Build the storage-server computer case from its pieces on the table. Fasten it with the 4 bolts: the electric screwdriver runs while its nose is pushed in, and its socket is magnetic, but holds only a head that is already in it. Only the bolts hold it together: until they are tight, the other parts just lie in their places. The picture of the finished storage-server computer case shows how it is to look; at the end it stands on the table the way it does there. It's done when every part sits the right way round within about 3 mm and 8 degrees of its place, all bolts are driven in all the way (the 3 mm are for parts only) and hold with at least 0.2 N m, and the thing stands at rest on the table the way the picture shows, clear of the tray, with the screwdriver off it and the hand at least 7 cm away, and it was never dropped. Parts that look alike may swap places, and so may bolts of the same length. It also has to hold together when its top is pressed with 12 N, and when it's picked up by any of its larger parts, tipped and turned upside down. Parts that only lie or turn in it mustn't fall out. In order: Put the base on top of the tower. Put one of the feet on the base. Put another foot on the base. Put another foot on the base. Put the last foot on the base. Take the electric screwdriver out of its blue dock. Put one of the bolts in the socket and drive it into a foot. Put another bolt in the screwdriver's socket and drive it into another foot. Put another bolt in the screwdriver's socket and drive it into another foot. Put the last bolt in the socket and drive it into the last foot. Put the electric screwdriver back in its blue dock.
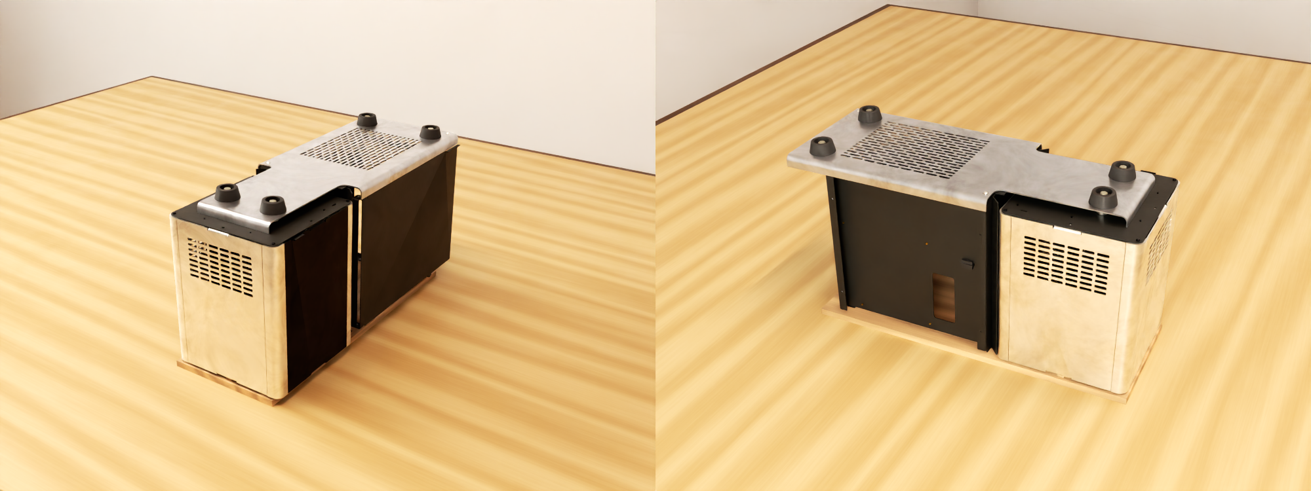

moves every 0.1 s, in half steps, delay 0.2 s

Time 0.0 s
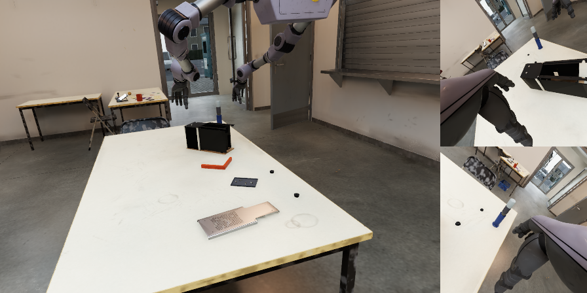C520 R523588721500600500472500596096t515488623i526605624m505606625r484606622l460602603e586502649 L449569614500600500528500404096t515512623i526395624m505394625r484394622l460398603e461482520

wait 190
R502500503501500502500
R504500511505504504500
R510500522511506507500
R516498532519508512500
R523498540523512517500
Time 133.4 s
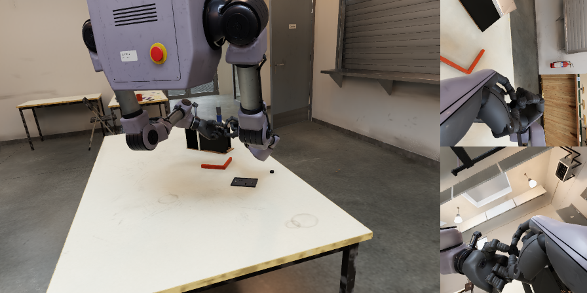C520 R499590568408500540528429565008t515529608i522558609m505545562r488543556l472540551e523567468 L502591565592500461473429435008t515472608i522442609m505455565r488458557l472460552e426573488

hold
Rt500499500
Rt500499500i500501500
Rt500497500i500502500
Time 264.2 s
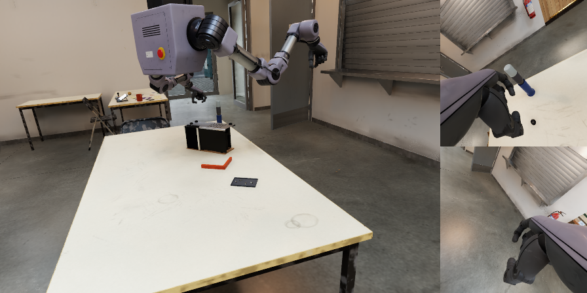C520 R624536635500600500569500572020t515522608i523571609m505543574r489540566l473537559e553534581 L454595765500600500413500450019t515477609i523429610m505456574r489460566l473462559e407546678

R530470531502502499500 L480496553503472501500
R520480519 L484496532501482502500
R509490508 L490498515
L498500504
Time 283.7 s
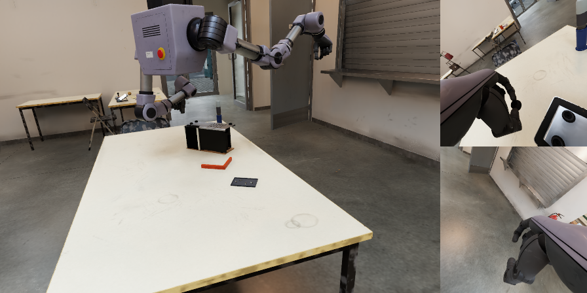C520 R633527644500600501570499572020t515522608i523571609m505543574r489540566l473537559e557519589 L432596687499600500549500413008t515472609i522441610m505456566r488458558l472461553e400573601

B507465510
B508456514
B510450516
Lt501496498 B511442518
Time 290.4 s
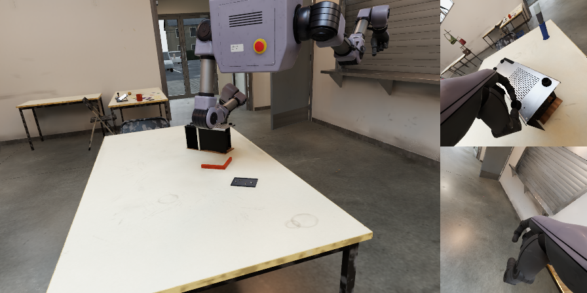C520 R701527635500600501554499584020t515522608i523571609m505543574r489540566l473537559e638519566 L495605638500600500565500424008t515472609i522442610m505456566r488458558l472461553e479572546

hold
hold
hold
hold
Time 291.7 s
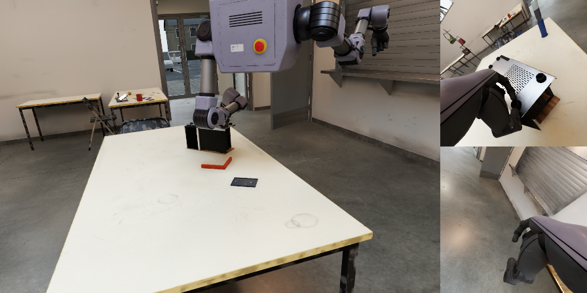C520 R701527635500600501554499584020t515522608i523571609m505543574r489540566l473537559e638519566 L496611639500600500565500424008t515471608i522441610m505456566r488458558l472461553e480572545

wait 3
Lt501497499
L500502500i500503498r500501501
L500504500t501498499m500500501l500501501
Lr500501502
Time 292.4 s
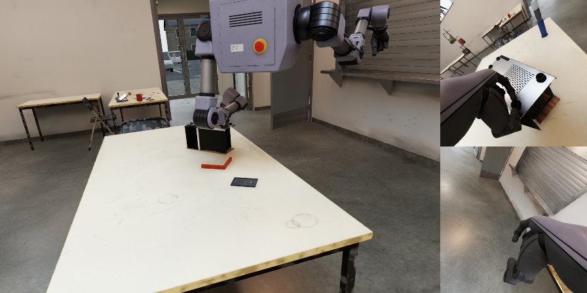C520 R701527635500600501554499584020t515522608i523571609m505543574r489540566l473537559e638519566 L496611639500600500565500424008t515471608i522441610m505456566r488458558l472461553e480572545

Lm500500501
L501502502m500500501l500500501
Lt500498500m500500501
L498502501m500500501
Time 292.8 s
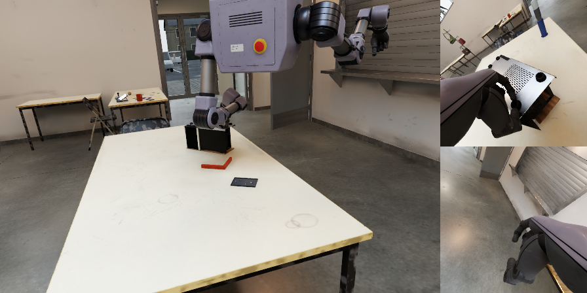C520 R701527635500600501554499584020t515522608i523571609m505543574r489540566l473537559e638519566 L496611639500600500565500424008t515472608i522441610m505456567r488459560l473462554e480572545

L500500500r500500501
Lm500500501
hold
hold
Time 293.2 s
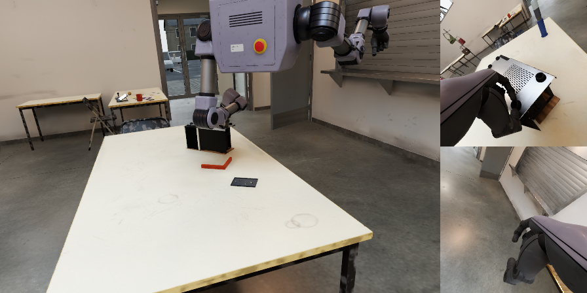C520 R701527635500600501554499584020t515522608i523571609m505543574r489540566l473537559e638519566 L496612639500600500565500424008t515472609i522442609m505456568r489459561l473461555e480572545

hold
Li500502499
Lt500499500i500501500
Lt500499500i500501500
Lt500501500i500499500
hold
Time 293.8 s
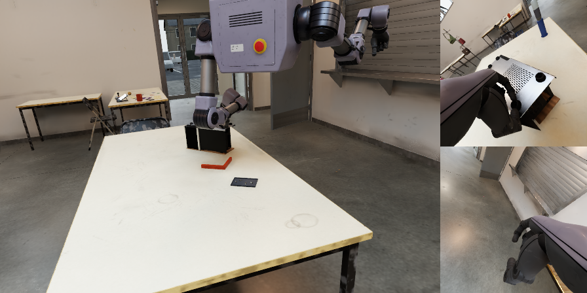C520 R701527635500600501554499584020t515522608i523571609m505543574r489540566l473537559e638519566 L496612639500600500565500424008t515472609i522442610m505456569r489459561l473461555e480572545

Lt500502500i500498500
Lt500502500
Lt500506500i500495500
Lt501507500i501492500m500500502r500501502l500501502
Lt501507500m500500504r500501503l500501503
Lt501504500m500500504r500501504l500501504
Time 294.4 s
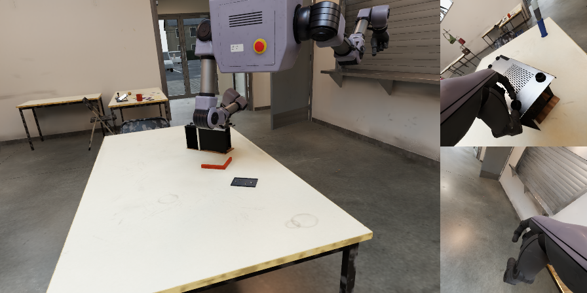C520 R701527635500600501554499584020t515522608i523571609m505543574r489540566l473537559e638519566 L496612639500600500565500424014t514476608i522437610m505456569r489459561l473461555e480572545

Lt500499500m500500503
hold
Lt500497500m500500501
Lt500498500
Lt500498500
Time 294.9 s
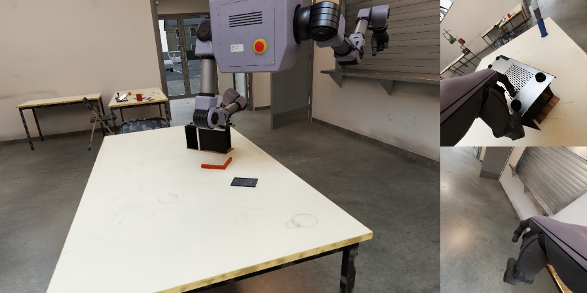C520 R701527635500600501554499584020t515522608i523571609m505543574r489540566l473537559e638519566 L496612639500600500565500424021t515480608i523432610m505456573r489460565l473463559e480572545

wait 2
Lt500499500
L498498501t500501500i500498500
L497482499t500502500
L495462496i500498500
L486458487t500501500
L476468479t500499500
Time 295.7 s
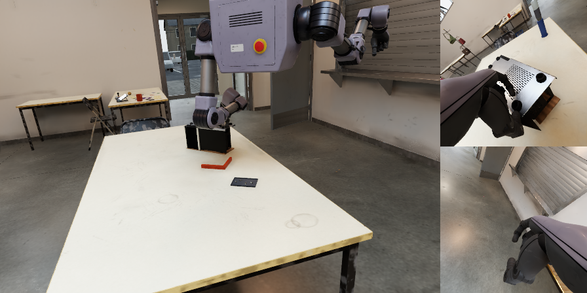C520 R701527635500600501554499584020t515522608i523571609m505543574r489540566l473537559e638519566 L495610639500600500565500424020t515478608i523430610m505456574r489460566l473463559e480572545

L478482482
hold
hold
hold
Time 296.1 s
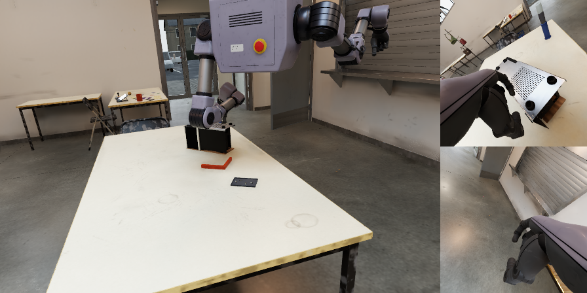C520 R701527635500600501554500584020t515522608i523571609m505543574r489540566l473537559e638519566 L492603636500600500565500424020t515478608i523429610m505456574r489460566l473463559e475571544

hold
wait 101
Lt500502504i500495506m500500505
Lt500512513i501484514m500497523
Lt500525515i502472514m500475543
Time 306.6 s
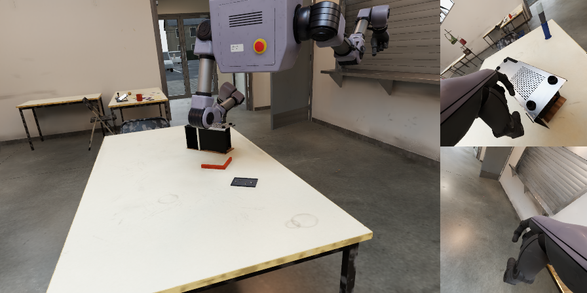C520 R701527635500600501554499584020t515522608i523571609m505543574r489540566l473537559e638519566 L492603636500600500565500424020t515478608i523429610m505456574r489460566l473463559e475571544

Lt500530509i502473507m500443543
Li501485501m500442525
Li501494499m500466506
Lt500504500m500486500
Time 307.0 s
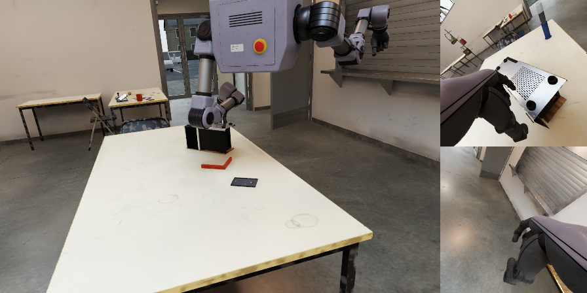C520 R701527635500600501554499584020t515522608i523571609m505543574r489540566l473537559e638519566 L492603636500600500565500424070t515501624i525401625m505432619r489460566l473463559e475571544

hold
Li500499500
hold
hold
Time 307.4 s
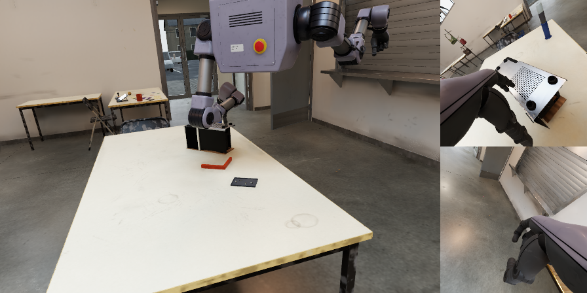C520 R701527635500600501554499584020t515522608i523571609m505543574r489540566l473537559e638519566 L492603636500600500565500424096t515513623i526395624m505394626r489460566l473463559e475571544

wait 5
L500496507500504500500t500493502i500504501m500503500
L500492521500510500500t500490502i499507501m500507500
L501486541500518500500t500488501i499509500m500510499
L499480563500526500500t500490500i499506499m500511500
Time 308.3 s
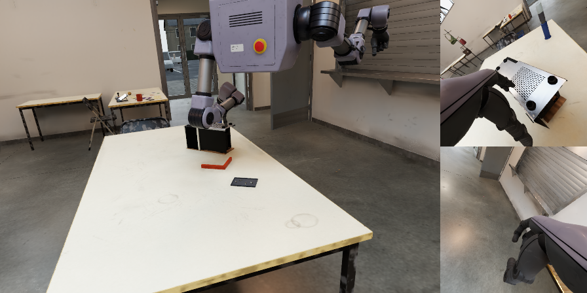C520 R701527635500600501554499584020t515522608i523571609m505543574r489540566l473537559e638519566 L492603637500600500564500424096t515511623i526397625m505394626r489460566l473463559e474571544

L496476578500532500500m500510500
L494476582500534500500i500505499m500510500
L493480580500534500500t500498498i499507500m500510500
L495484579502536499500t500495500i500504500m500505500
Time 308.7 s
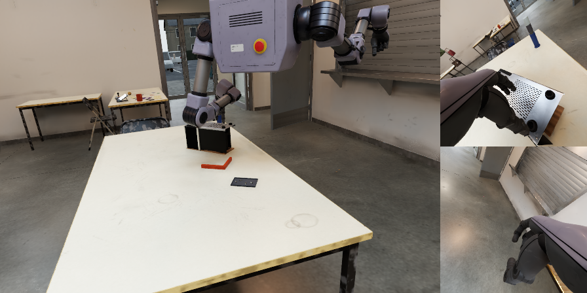C520 R701527635500600501554499584020t515522608i523571609m505543574r489540566l473537559e638519566 L492599649500600500550500413074t515496626i525408626m505407625r489460566l473463559e466571557

L495484579502536499500i500504500m500504500
L495480579502534499500t500495500i500504500
L496480581502534499500
L495482584500536500500t500501500i500500499
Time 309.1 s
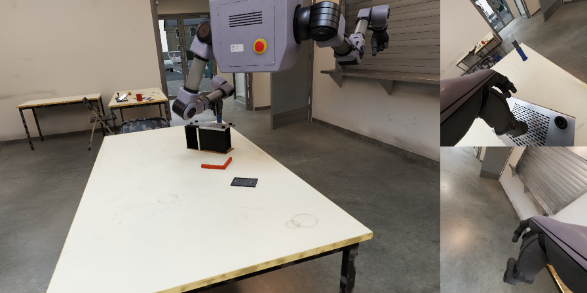C520 R701527635500600501554499584020t515522608i523571609m505543574r489540566l473537559e638519566 L491596666499600500526500403063t515492625i524414626m505416625r489460566l473463559e453564574

L494480586500536500500t500494500i500503500m500504500
L494478586502534499500t500487499i499507500m500507499r500500497l500500498
L496480581502534499500t501483498i499509500m500508498
L495484584502536499500t500504500i500498500m500497500r500500501l500500501
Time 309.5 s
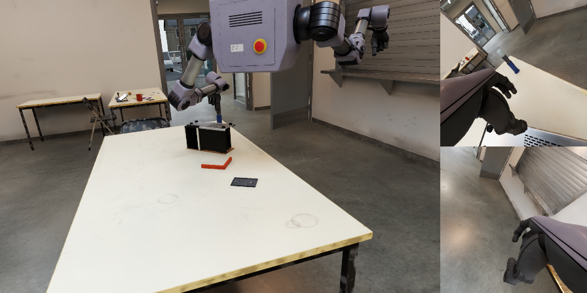C520 R701527635500600501554499584020t515522608i523571609m505543574r489540566l473537559e638519566 L490592683499600500500500400057t515490625i524417625m505418625r489460566l473463559e447556590

L493484585502534499500
L495482584502534499500t499511501m500494501
L495478579500534500500
L494474575500534500500
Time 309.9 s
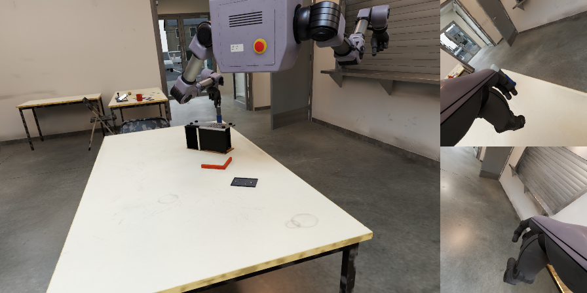C520 R701527635500600501554499584020t515522608i523571609m505543574r489540566l473537559e638519566 L489588701500600500475500403050t516485624i524419625m505420625r489460565l473463559e450551603

L495472563502530499500
L496476546502522499500
L497486527501514502500
L498494513
